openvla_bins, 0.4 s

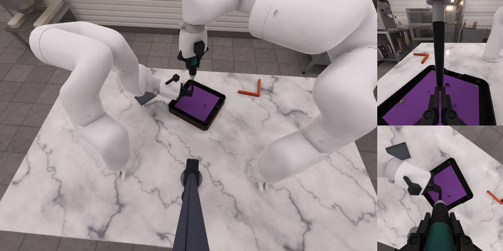R 18 -265 657, 0 45 90, 90 -39 20, 33. L -4 -174 837, 97 18 19, -8 89 -44, 3. Camera 787, 0 -44 -90

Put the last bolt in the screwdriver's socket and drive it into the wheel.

127 128 128 129 107 87 0 128 128 128 128 128 128 3
